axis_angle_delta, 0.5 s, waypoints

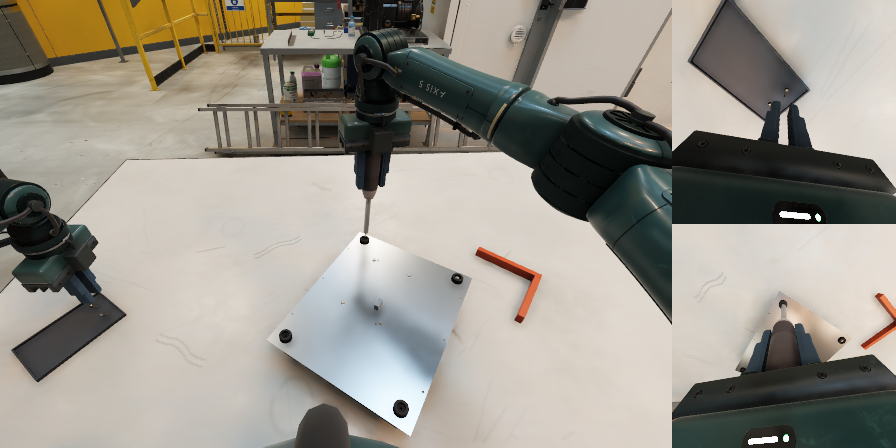R 602 -84 206, 0 0 -100, 18 -98 0, 30. L 484 441 50, 0 0 -100, 100 -3 0, 12. Base. Camera 114 -3 520, 76 -3 -65, -3 -100 0

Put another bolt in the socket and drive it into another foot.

right position: -0.1 0.2 -0.7; gripper: 0.1
left position: 0.0 0.0 0.0
